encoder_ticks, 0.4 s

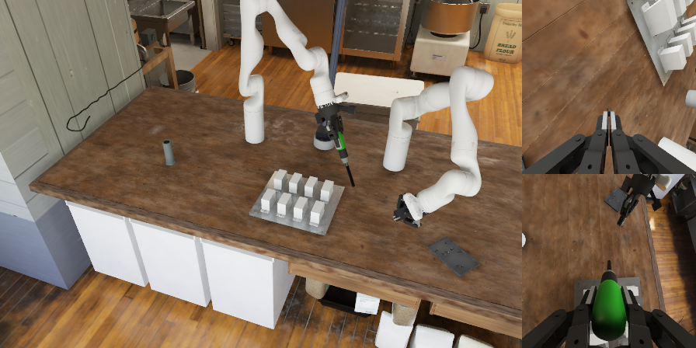R joints 38 18 -23 100 10 34 24, 360 133 282, 25 43 -87, 97 -8 24, 34. L joints -33 50 -19 83 -8 73 64, 482 394 95, -27 -47 -84, -60 -60 53, 1. Camera 1689 368 1190, -72 -30 -62, -36 93 -3
2481,2250,1788,3186,2165,2431,2316,34,1671,2622,1833,2993,1963,2883,2774,1

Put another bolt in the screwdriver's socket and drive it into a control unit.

2480,2249,1788,3185,2164,2432,2317,25,1621,2658,1723,2997,1996,2902,3033,0
